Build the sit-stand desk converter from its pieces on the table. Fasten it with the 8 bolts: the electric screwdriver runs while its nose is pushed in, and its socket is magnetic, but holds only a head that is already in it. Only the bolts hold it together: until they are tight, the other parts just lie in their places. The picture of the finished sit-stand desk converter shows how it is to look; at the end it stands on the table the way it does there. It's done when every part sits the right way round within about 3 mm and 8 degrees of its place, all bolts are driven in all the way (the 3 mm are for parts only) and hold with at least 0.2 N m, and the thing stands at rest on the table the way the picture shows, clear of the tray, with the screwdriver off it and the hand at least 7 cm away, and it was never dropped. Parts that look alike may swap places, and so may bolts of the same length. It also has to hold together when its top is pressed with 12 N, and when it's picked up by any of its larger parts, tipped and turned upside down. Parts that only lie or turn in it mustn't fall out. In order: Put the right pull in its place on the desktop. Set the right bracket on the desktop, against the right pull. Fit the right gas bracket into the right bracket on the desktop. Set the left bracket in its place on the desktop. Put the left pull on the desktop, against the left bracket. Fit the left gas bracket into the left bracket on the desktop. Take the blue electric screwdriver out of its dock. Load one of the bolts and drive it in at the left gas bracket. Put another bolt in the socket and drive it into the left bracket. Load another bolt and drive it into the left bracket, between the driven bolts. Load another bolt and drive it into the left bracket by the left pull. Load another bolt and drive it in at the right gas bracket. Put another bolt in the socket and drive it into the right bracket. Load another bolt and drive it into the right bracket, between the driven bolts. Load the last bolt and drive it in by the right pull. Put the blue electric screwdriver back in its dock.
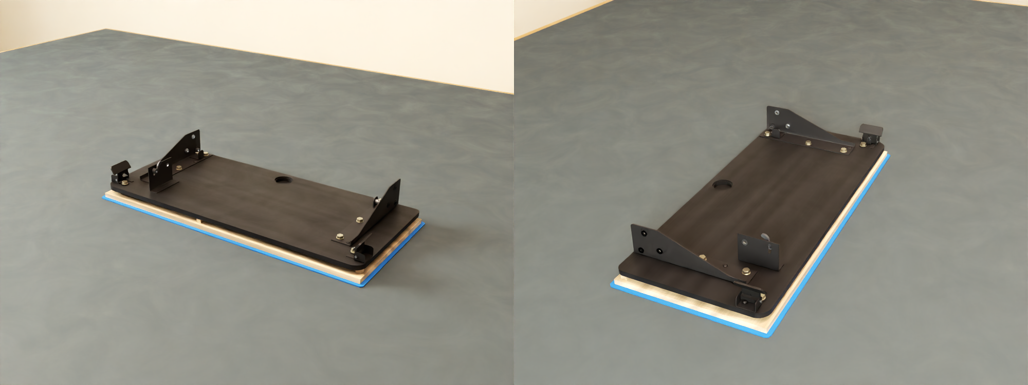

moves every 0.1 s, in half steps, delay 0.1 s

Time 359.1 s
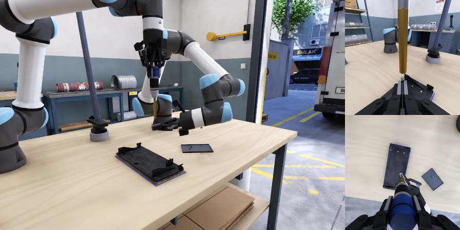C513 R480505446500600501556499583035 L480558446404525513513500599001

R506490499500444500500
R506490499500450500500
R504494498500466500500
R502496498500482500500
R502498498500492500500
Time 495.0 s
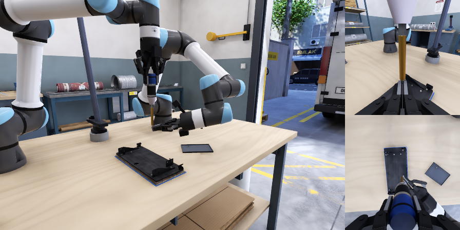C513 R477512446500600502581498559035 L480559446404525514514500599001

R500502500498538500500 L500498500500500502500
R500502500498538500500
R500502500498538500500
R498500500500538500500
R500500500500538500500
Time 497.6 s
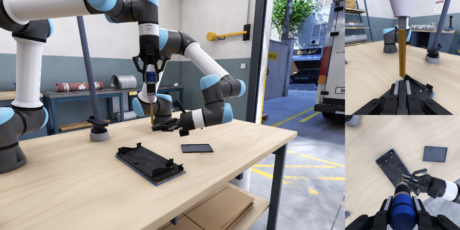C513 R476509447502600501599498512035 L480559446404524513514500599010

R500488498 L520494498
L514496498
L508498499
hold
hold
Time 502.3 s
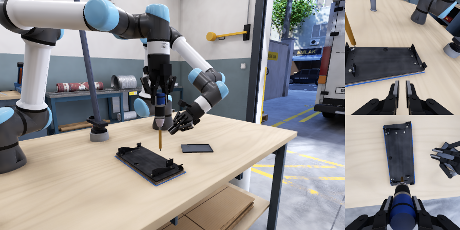C513 R487530422500600502580499561035 L498567463427566483455472585012

R511544477498486500500 L538528551531456459500
R507530491498492498500 L538528551531456457500
R500518498 L538528551531456457500
R498510500 L538528553529458459500
L536528553529458459500
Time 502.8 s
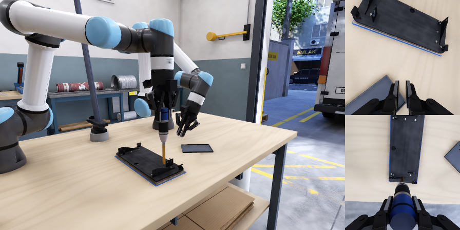C513 R489541416500600502571498570035 L509575476463591482417476550012

L533528544526462465500
L528526536524470469496
L523526529519476476500
L518524518512484483500
L511522511507490489500
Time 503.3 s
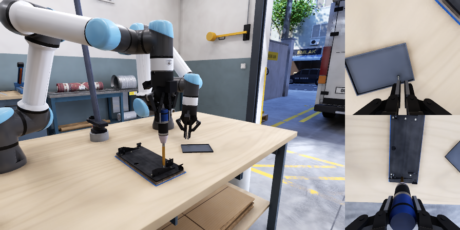C513 R489541416501600502571498570035 L517582487495600497402495517006

L503520506505496495500
L502514502
L500508500500500498500
hold
hold
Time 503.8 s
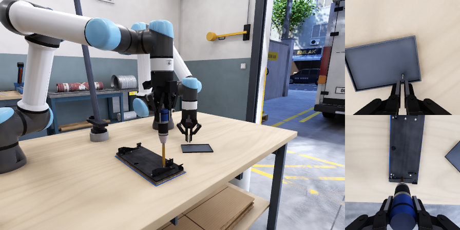C513 R489541416501600502571498570035 L519587489500600500401500512006

hold
hold
hold
hold
hold
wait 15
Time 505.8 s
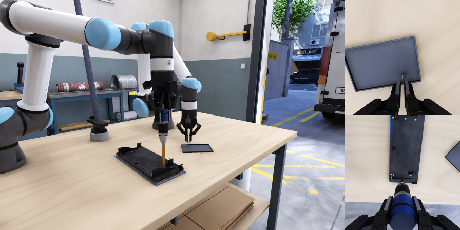C513 R489541416501600502571498570035 L518587489500600500401500512006

hold
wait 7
L500500500500500500506
R500500502
R500502502 L500502500
R498506504 L500506496500502500500
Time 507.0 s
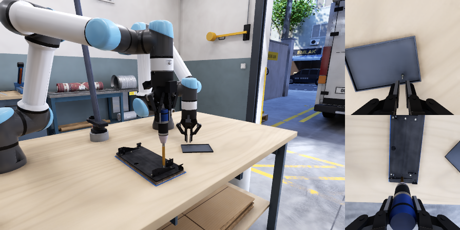C513 R489542416501600502571498570035 L518587489500600500401500512012

R494510503 L499510492500504500500
R494510503 L499512490500504500500
R496508502 L499514490500504500500
R500506502 L499512492
L500510496
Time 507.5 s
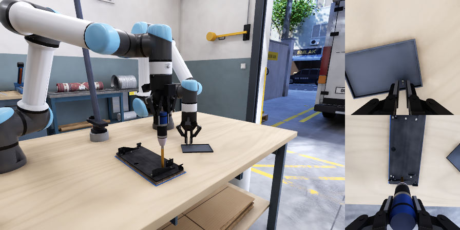C513 R488544417501600502571498570035 L518590487500600500401500515012

R500500502 L500508500
hold
L498502500
L498500500500500500495
L500500500
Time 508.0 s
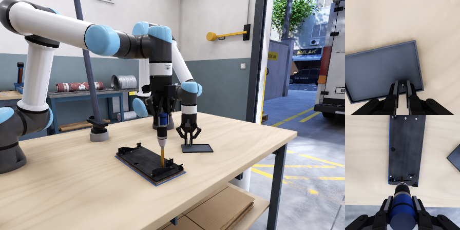C513 R488545417501600502571498570035 L518591486500600500401500516012

hold
hold
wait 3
L500498496
L501496490
L501498488
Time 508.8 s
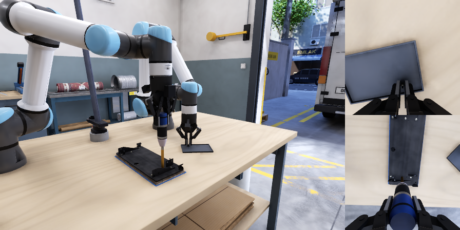C513 R488545417501600502571498570035 L518591486500600500401500516006

L501500488
L501502490
hold
L500502498
hold
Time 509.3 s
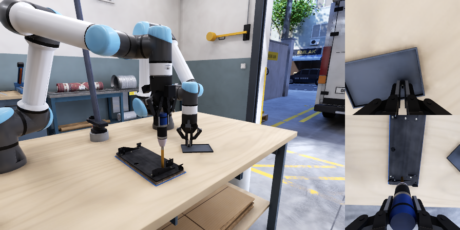C513 R488545417501600502571498570035 L519591483500600500401500516006

hold
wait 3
L500500500500500500505
hold
hold
hold
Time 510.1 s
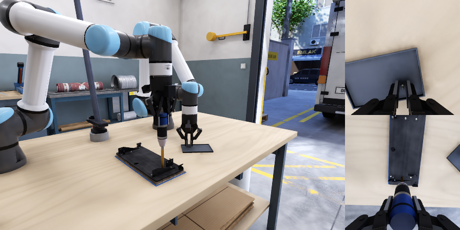C513 R488545417501600502571498570035 L519591483500600500401500516011

L500500502
L500498504
L501496508
L500496514
L500496514
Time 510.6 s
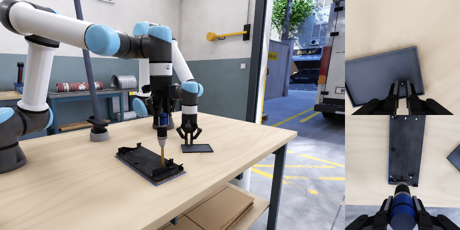C513 R488545417501600502571498570035 L519591484500600500401500516011

L501498510
L501498506
L500500502
hold
L500500500500500500496
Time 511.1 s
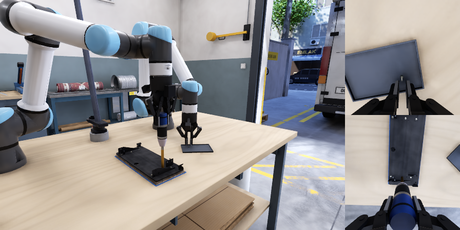C513 R488545417501600502571498570035 L519590487500600500401500516011

hold
hold
hold
hold
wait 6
L502502500
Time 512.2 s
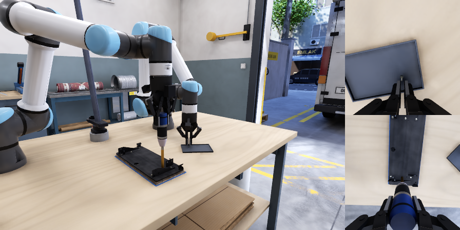C513 R488545417501600502571498570035 L519590487500600500401500516005

hold
hold
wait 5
R500500500
R500502500
R500504500
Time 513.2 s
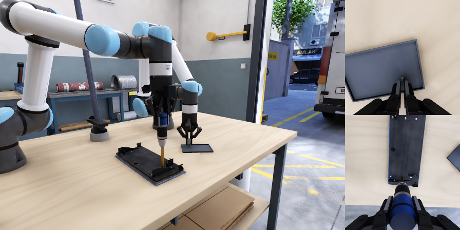C513 R488545417501600502571498570035 L519591487500600500401500516005

hold
R500502500
R500502500
R500502500
R500502498
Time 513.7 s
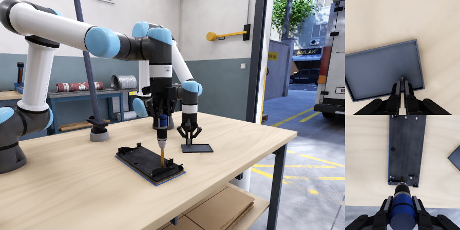C513 R488547417501600502571498570035 L519591487500600500401500516005

R500502498
R500504500
hold
R500502500
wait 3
R500500500
hold
R500502500
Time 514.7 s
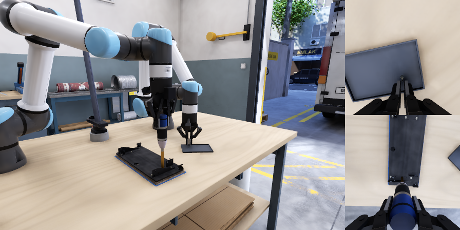C513 R488547417501600502571498570035 L519591487500600500401500516005

hold
hold
R500500500
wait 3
R500502500
hold
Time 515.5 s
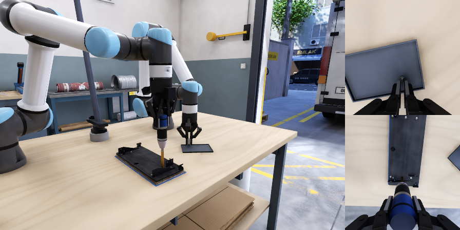C513 R488547417501600502571498570035 L519591487500600500401500516005

hold
hold
hold
hold
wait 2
R500504500
